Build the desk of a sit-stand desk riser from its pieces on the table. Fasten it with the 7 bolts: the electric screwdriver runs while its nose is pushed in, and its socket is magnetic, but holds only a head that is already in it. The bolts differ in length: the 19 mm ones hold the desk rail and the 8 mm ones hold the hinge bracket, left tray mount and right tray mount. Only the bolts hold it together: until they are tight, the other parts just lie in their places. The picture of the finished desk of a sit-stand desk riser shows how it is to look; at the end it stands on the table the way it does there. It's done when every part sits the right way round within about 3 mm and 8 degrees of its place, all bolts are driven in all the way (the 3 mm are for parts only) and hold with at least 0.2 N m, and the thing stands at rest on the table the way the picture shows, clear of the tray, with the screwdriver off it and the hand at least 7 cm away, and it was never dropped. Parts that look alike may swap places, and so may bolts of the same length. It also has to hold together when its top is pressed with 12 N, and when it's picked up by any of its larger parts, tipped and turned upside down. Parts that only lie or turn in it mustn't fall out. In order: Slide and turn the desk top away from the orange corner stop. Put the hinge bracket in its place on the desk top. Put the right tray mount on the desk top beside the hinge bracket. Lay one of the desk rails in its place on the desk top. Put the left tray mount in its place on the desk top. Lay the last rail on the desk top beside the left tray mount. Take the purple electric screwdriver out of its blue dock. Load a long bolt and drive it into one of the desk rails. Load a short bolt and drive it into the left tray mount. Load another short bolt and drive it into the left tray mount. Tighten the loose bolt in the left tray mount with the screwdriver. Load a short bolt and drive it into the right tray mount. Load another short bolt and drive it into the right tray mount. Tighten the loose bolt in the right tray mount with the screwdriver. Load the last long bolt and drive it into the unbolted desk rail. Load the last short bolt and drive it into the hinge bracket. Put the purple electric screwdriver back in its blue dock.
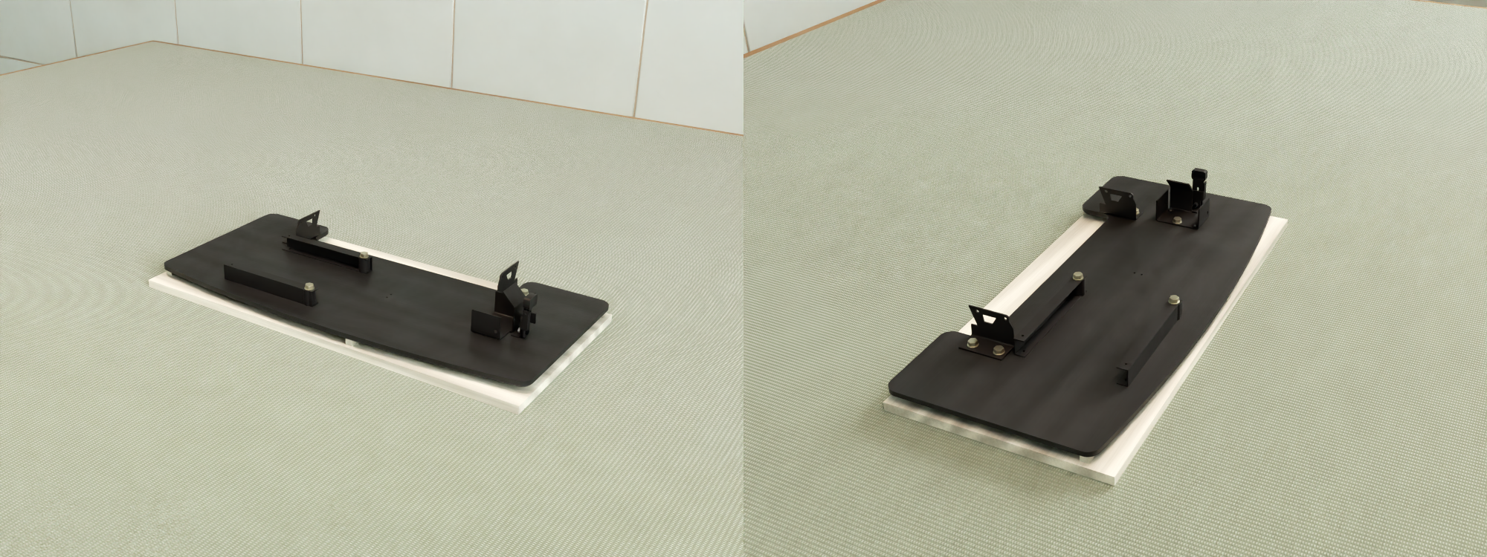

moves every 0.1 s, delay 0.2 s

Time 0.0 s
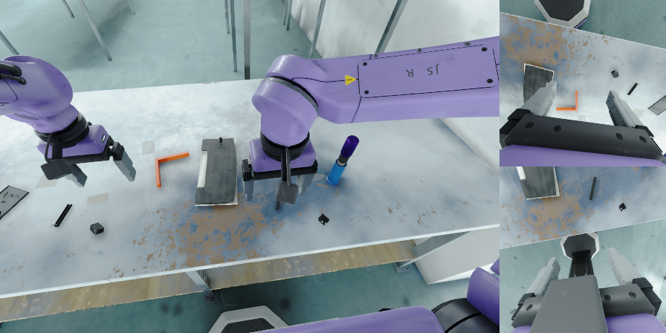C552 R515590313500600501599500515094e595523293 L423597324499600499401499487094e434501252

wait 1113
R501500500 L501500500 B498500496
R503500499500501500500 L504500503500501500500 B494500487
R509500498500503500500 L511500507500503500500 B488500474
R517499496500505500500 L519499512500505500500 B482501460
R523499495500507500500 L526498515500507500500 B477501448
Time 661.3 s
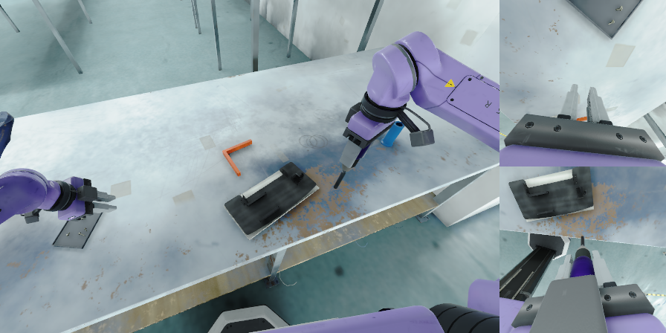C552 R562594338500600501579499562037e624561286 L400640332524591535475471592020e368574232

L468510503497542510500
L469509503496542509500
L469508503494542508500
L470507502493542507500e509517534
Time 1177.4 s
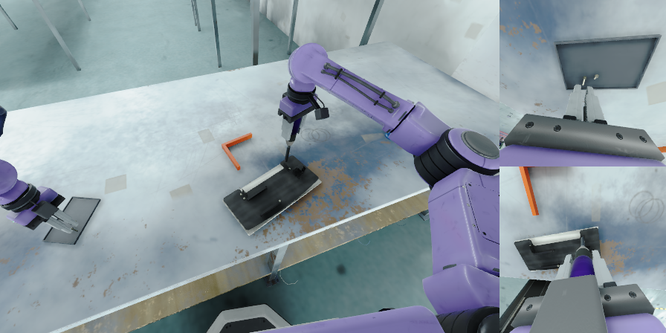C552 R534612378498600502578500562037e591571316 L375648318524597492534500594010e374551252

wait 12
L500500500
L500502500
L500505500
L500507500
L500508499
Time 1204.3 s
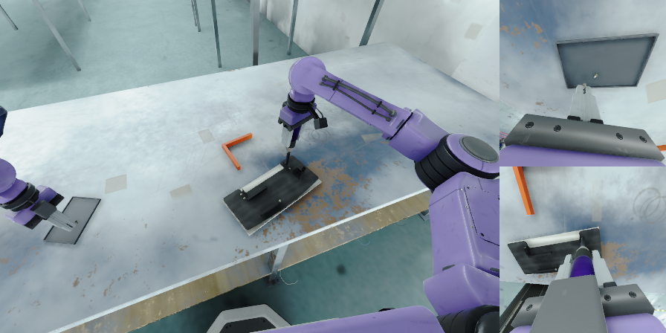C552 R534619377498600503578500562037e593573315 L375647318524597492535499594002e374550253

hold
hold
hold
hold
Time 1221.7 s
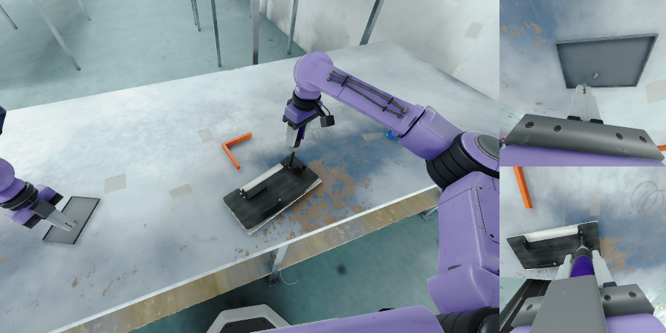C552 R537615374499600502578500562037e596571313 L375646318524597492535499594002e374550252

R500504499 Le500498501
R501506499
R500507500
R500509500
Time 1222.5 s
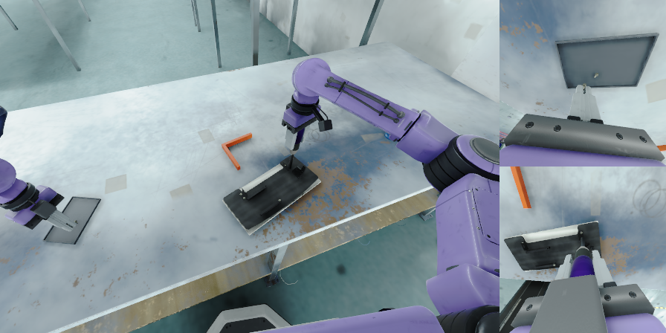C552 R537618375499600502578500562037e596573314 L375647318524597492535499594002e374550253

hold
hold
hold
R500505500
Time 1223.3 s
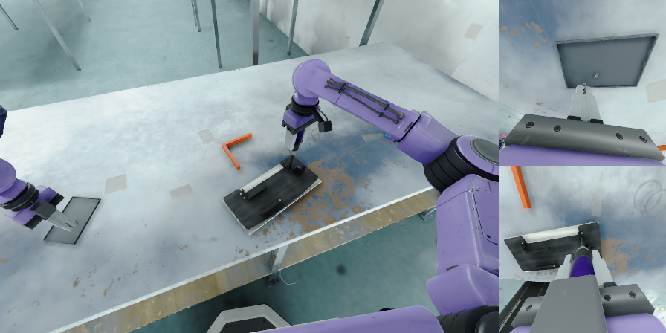C552 R537619374499600502578499562037e596573314 L375647318524597492535499594002e374550252

hold
R501505500
hold
hold
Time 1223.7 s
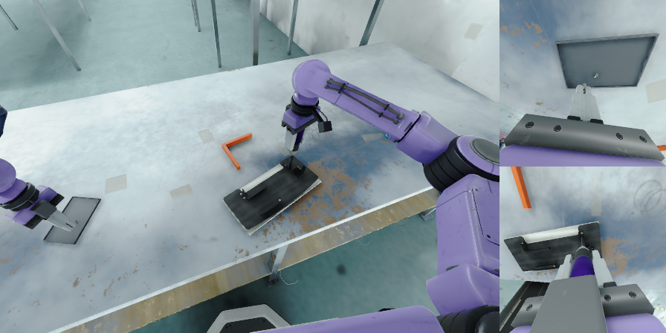C552 R537619374499600502578499562037e596573314 L375647318524597492535499594002e374550252

hold
R500504500
hold
hold
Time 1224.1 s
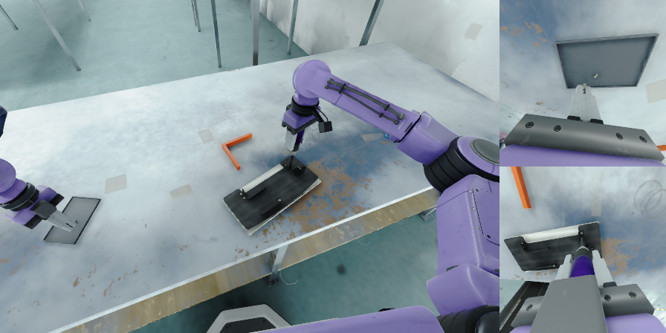C552 R537619374499600502578500562037e596573314 L375647318524597492535499594002e374550252

hold
hold
hold
hold
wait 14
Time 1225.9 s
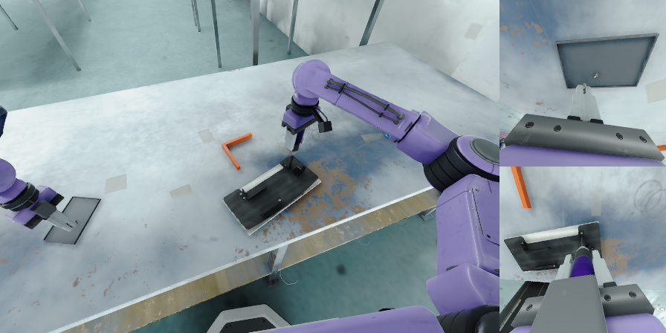C552 R537619374499600502578499562037e596573314 L375647318524597492535499594002e374550252

hold
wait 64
R500504500500500500500 L501498501
R501501499501500500500e503505498 L502490501500499500500
R502498497502500501500 L505483501499496498500
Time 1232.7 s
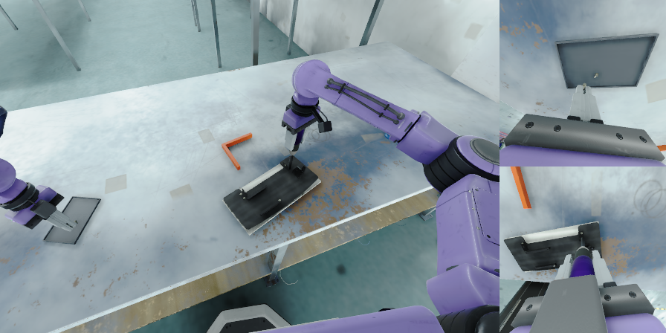C552 R537619374499600502578499562037e596573314 L375647318524597492535499594002e374550252

R504498494505500502500 L514481502496486494500
R505499490508500504500 L524484502493477490500
R506501488510500504500 L533489503491468487500
R506501486511500505500 L538493503490464485500
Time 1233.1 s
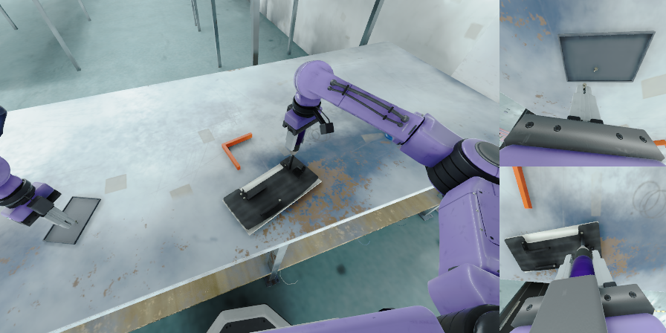C552 R537618373497600506578498562037e598574313 L377642319527596492528500596002e374548251

R506502485511500504500 L539496504490462483500
R506502485511500504500 L539497504490461483500
R506503485510500504500 L538498505490461483500
R506503486510500504500 L537498505490460483500
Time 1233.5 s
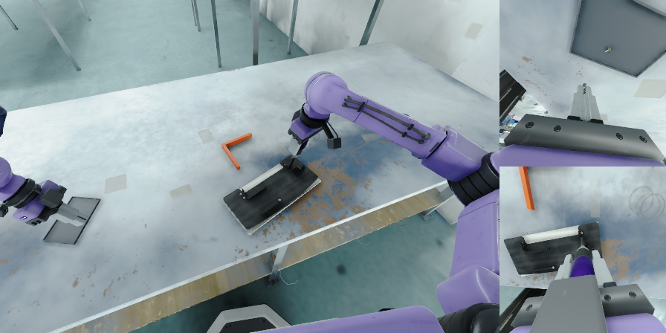C552 R539619369491598520578494562037e607575306 L388640319544590497491508599002e374547251

R506503485511500504500 L537498506489461483500
R506504485511500504500 L538498505489461483500
R506504485511500504500 L538498505487462483500
R506504486511500505500 L538499505486462484500
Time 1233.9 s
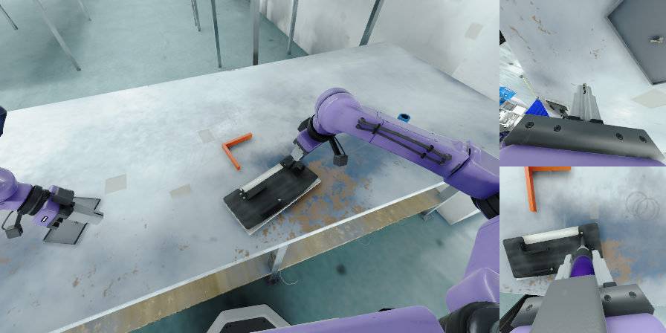C552 R541620364486593533579490561037e615577299 L399640321558581509453524585002e373548247

R506504487510500505500 L538499504484463484500
R506503488510500504500 L538500504482464484500
R504501492507500503500 L538499503479466483500
R502497495 L538499504477467483500
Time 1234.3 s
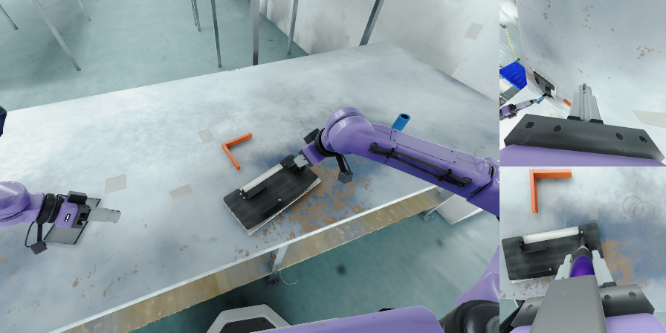C552 R543621360481588544579487560037e621577291 L411640322565572523430545555002e373547245

R500492498 L538499504474469482500
R499487500e500501500 L539499503472471482500
R497476499 L540499502470474481500
R491466496498500499500 L541499500469477481500
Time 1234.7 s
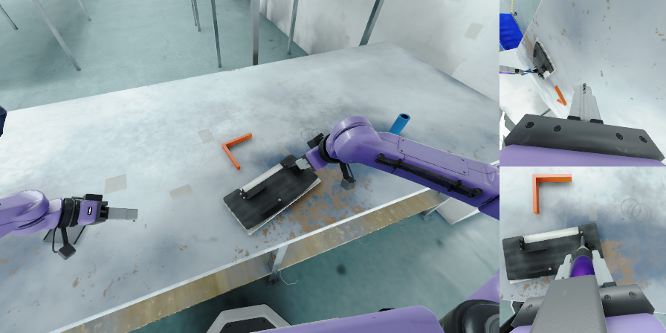C552 R543621359480585548580486559037e624577287 L423640323568567530428568514002e374545247

R478462489495500498500 L541499500468479480500
R463464482492500496500 L540499499467481480500
R451471476489500495500 L539499499466484479500
R445475473488500495500e457486547 L539498499465486478500
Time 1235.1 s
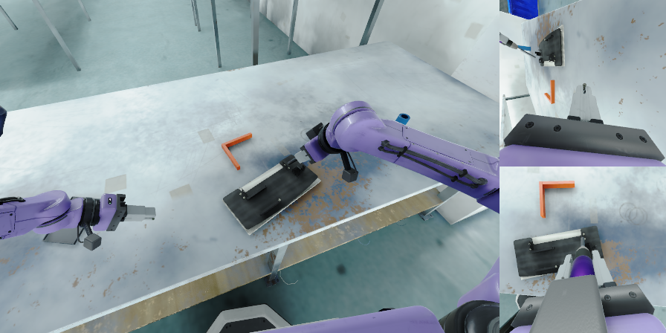C552 R541613358480586546580487559037e622576289 L434640324573562527442578478002e376544254

R443478471487500495500 L538497499465488477500
R442477470488500495500 L538496500465489476500
R442477470488499494500e444473538 L538496500465491476500
R442477470488499494500 L538496500465491475500
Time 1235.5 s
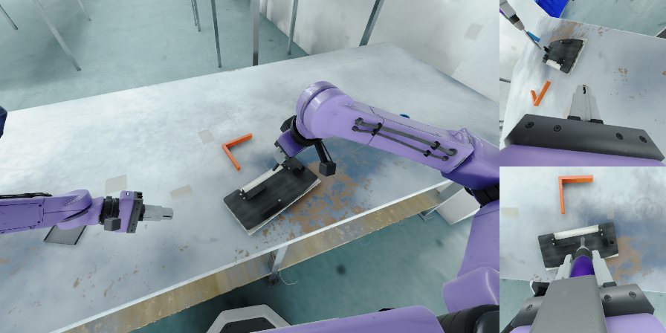C552 R523604349485593534579491560037e611572303 L448640323584551517470571437002e380546263

R441477470487500494500e438469528 L537496501465491475500
R440477470487500495500 L537495501465491475500
R441477470487500495500 L536495501465491475500
R442479470488500495500e436471510 L535495501466491476500
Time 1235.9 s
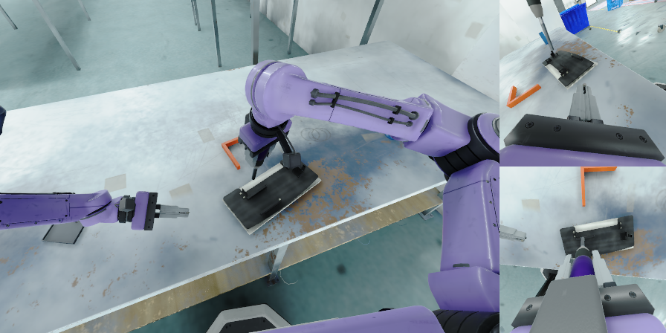C552 R505596340491597521578494562037e593562314 L460637323594533510494546412002e383552272

R446483472488500496500 L535495502470492479500
R453490475490500496500 L534494503475494483500
R467501483 L531494503484496489500
R482510491e481505503 L526495503
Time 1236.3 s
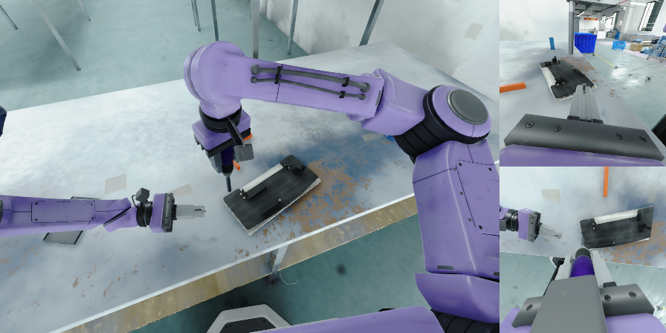C552 R487591331497600507578498562037e573553318 L472636324599512511510512401002e385561278

R493511496499500500500 L518496502
R499508499
hold
hold
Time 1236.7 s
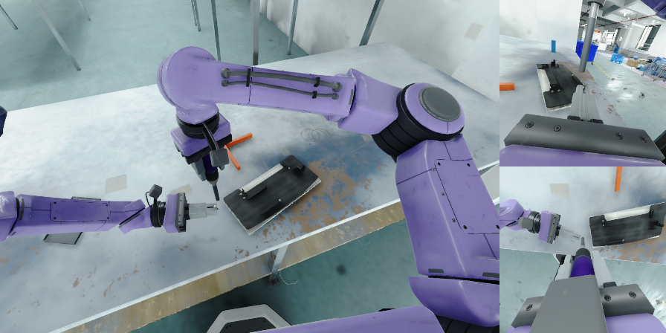C552 R481594328499600503578499562037e564552319 L479635325599507513513501401002e388565281

hold
hold
hold
hold
hold
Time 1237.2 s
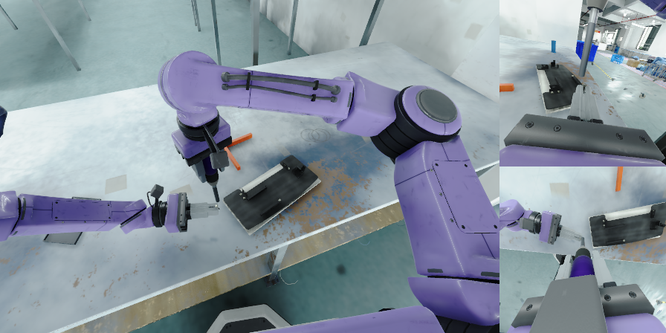C552 R481594328499600503578499562037e564553319 L480635325599507513513501401002e388565282

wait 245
R499499498
R497502494
R496504491
R496506492
R498506495
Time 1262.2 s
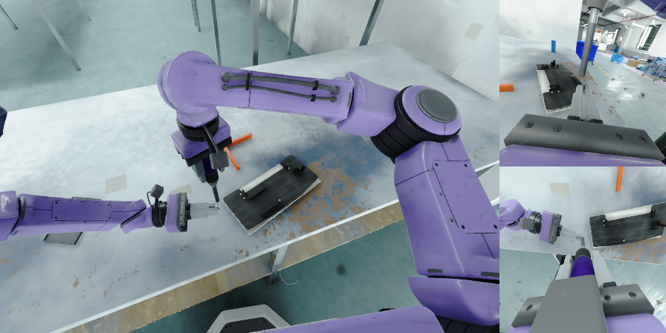C552 R481594328499600503578499562037e564553319 L480635325599507513513501401002e388565282

R500505498
R501506500
R500507500
R500508500
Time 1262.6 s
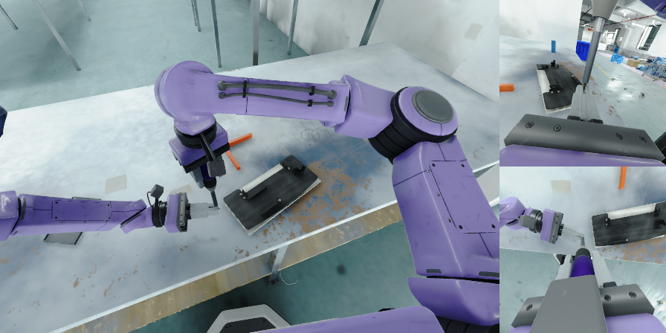C552 R479597326499600503578499562037e563554320 L480635325599507513513501401002e388565282

R500508500
R501508500 L500498500500500500500
L500497500500500504500
L499497500499500508500
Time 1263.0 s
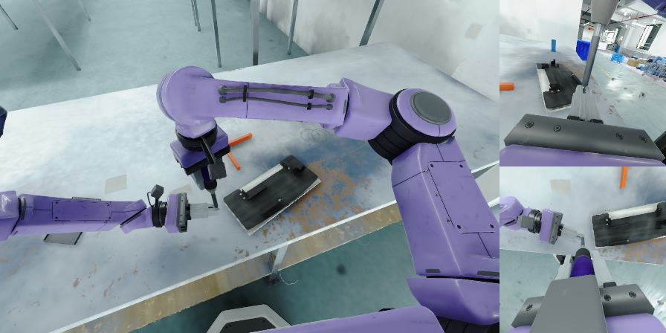C552 R479599326499600503578499562037e563555320 L480636325599507513513501401002e388565282

L499497499499500512500
R500503499 L499497499498500513500
L499497499498500513500
L498497499498500513500
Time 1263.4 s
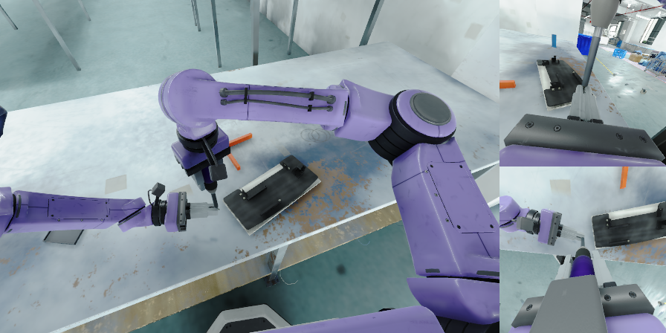C552 R480599326498600503578500562037e563555320 L480636325598513513513501401002e388561282

L498498499498500514500
R499503500 L499497500498500514500
L500498499498500514500
R498502500 L500497500499500513500
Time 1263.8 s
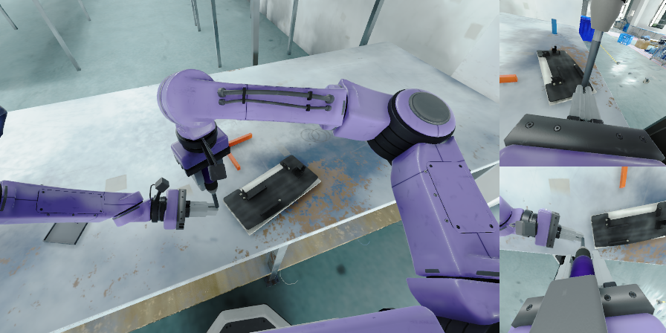C552 R480599326499600503578499562037e563555320 L479635325595528513513500401002e390553281

R497502500 L499498499498500513500
R497502501 L500498498499501510500
R501499500501500500500 L501500499500500496500
hold
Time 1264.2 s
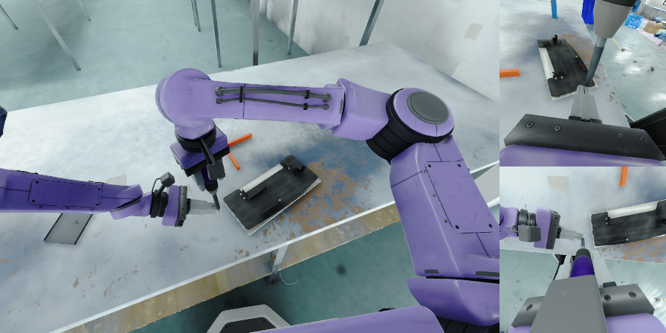C552 R480600326501600501578498562037e562554320 L478635325589544513514501401000e394544281

hold
L499500500
hold
hold
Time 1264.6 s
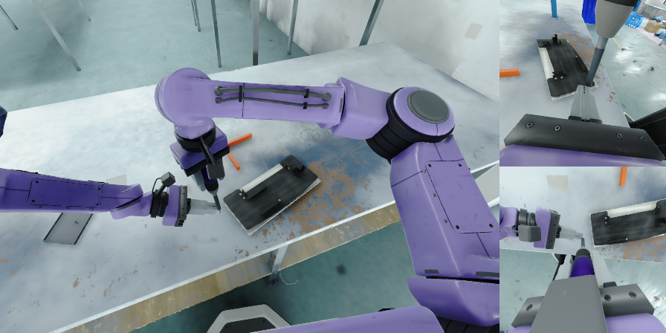C552 R480599326502600501578498562037e562554320 L478635325590542512514500401000e393546281

hold
hold
hold
hold
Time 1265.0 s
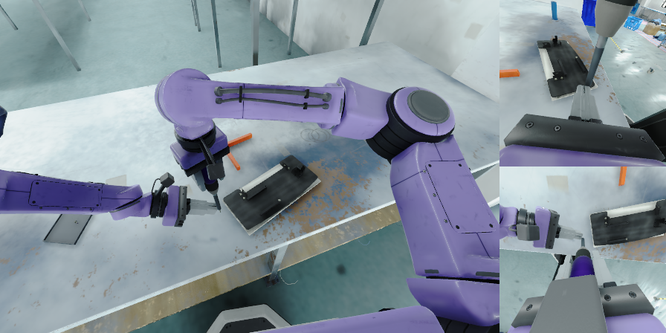C552 R480600326502600502578497562037e562554320 L478635325590541513514500401000e393546281

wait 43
R500498500500500501500
R500493499
R501488499501500502500
R502483498502500503500
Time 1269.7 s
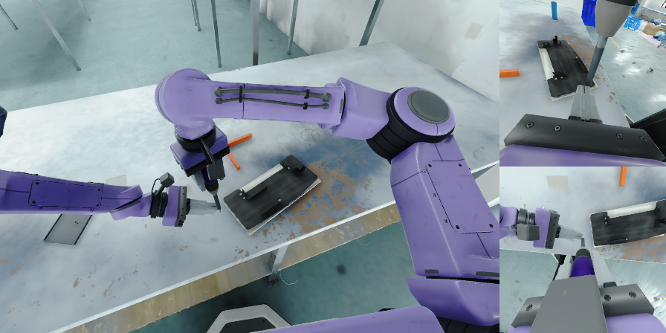C552 R480600326502600502578498562037e562554320 L478635325590541512514500401000e393546281

R503480498502500503500
R503481498502500503500e507494498
R503483498
R502488498
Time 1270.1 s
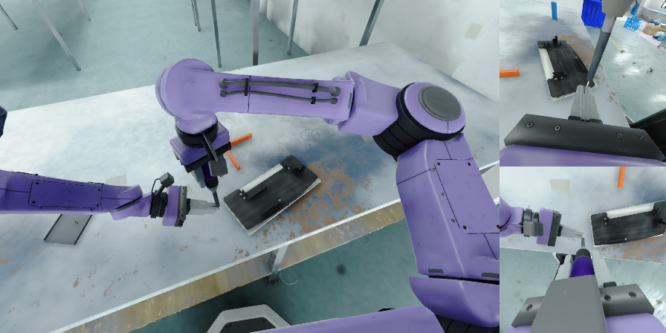C552 R480596325499600503578499562037e564552319 L478635325590541512514500401000e393547281

R501493499
hold
hold
hold
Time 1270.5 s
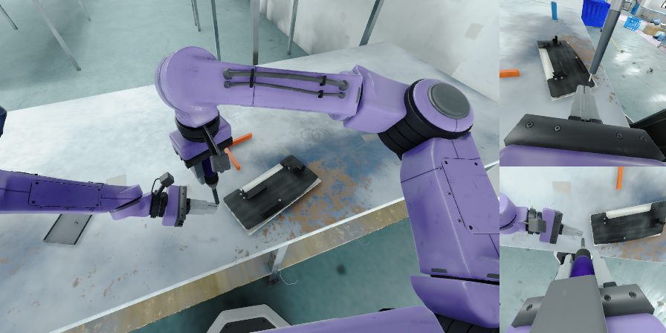C552 R481591325497600504578499562037e565550319 L478635325590541512514500401000e393546281

hold
hold
hold
hold
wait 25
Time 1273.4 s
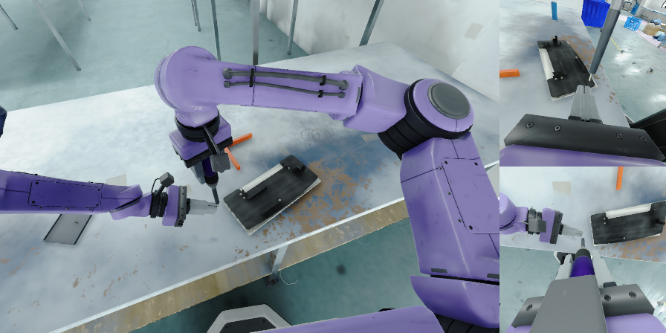C552 R481591325497600504578499562037e565550318 L478635325590541512514500401000e393546281

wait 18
L495499499500500500514
L487498497
L477497496504502502500
L467498495509507505500
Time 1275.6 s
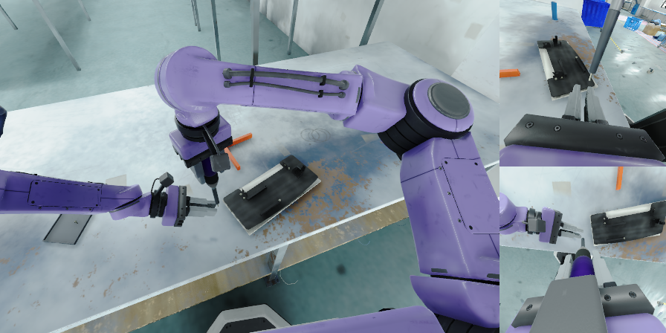C552 R481591325497600504578499562037e565550318 L478635325590541512514500401012e393546281

L462499496516512509500
L461501497523518513500
R502495501 L462502498528521515500
R504489503 L463504499530523517500
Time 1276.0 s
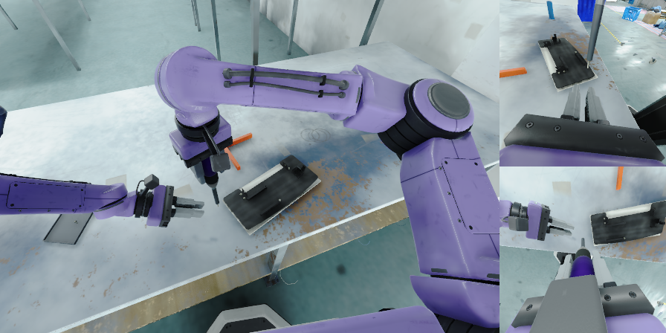C552 R481591325497600504578499562037e565550319 L468634324589545510506511401014e391543277

R512488510 L464504499531524517500
R523495520e520505500 L464503499531524518500e503482490
R533505530 L464503500532524518500
R541513538 L464503501532524518500
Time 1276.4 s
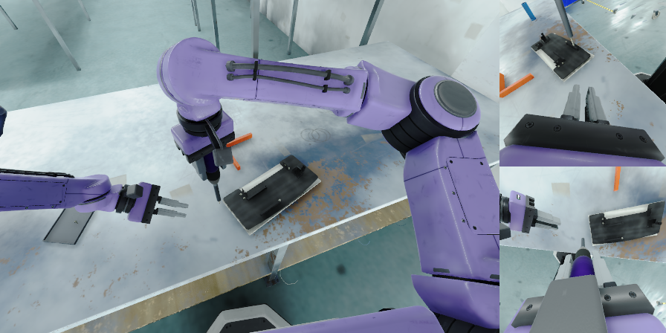C552 R483589327498600504578499562037e566549318 L456636323582557506479540411014e391538274

R545516541 L464504501531525518500
R546517541e536522497 L463503500531525517500
R546517540 L463503500531526516500
R545517541500500500500 L462503500530527515500
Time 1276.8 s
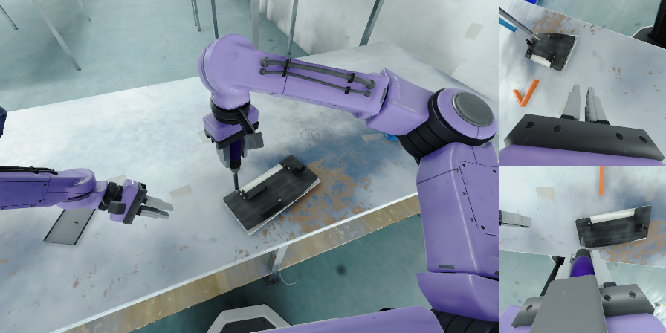C552 R495593338497600504578500562037e575554318 L445637324571569508449559438014e390534269

R541518539 L463502501529528514500
R535522533e520522496 L462503501528529514500
R526525524 L463503501527530513500
R516525513 L463502500526532512500
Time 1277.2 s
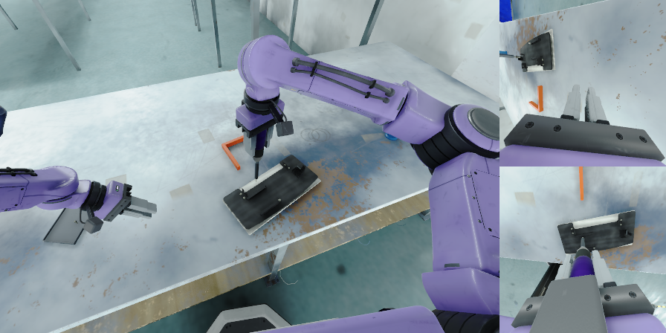C552 R508598351497600504578500562037e585560317 L433637324563577512426564477014e387533263

R508520505 L464502500525533511500
R503512501 L464501499523534510500
L464502499522535510500
L464501498520537509500
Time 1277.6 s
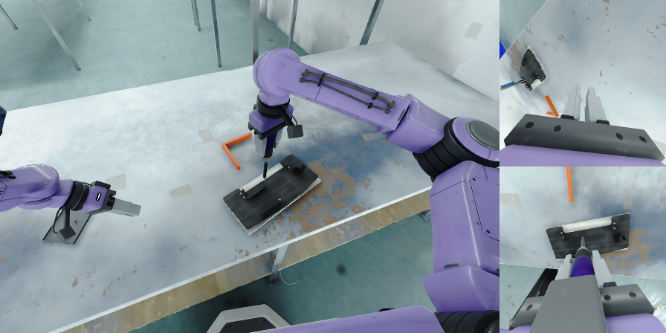C552 R514605355497600504578500562037e589565316 L421637324557581514418554521014e382535257

L463501498519538509500
L463501498517538509500
L463502498515539509497
L464502498513539509500
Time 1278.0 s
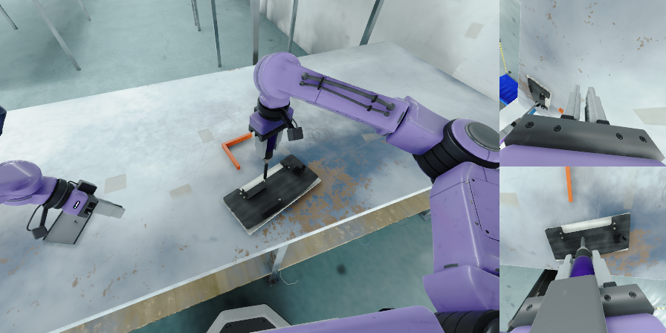C552 R514606355497600504578500562037e589566316 L410638324554584510431537562014e378539253

L464502498512540509500
L464502497511540509500
L463502497510540509500
L463502496510541509500
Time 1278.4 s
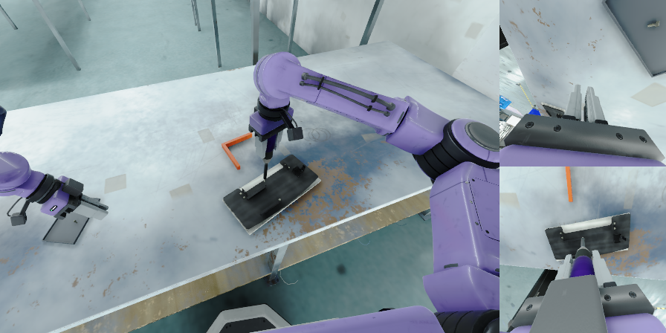C552 R514606355497600504578500562037e589566316 L400638324549587502457522587011e376544253

L463502497510541509503
L463502497510541509500
L463502498510540509497
L465503498509538509500
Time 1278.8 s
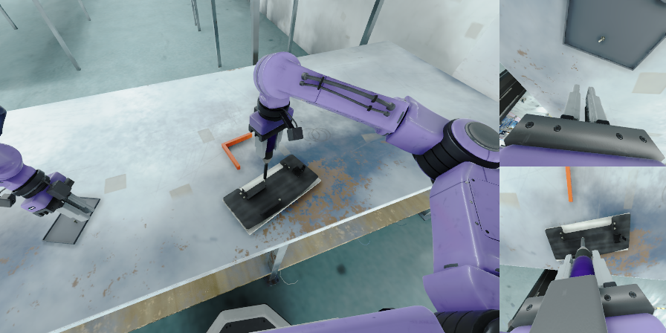C552 R514606355497600504578500562037e589566316 L389639323539592492497509600014e376546255

L468507499508534508500
L474514499507529506500
L481520499505521504500
L489523500503512503500
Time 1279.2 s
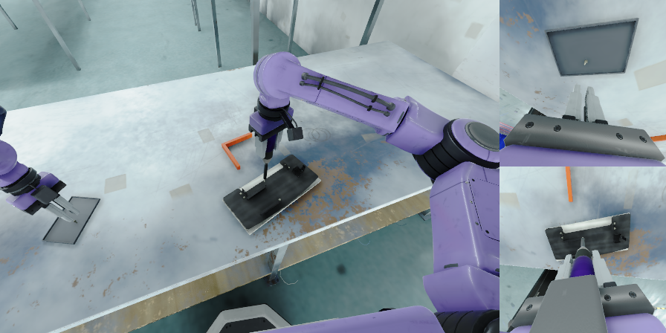C552 R514606355497600504578500562037e589566316 L377640323525596488542501591011e376548256

L495520500501505502503
L499513500
L500506500500500500497
L500502500501500500500
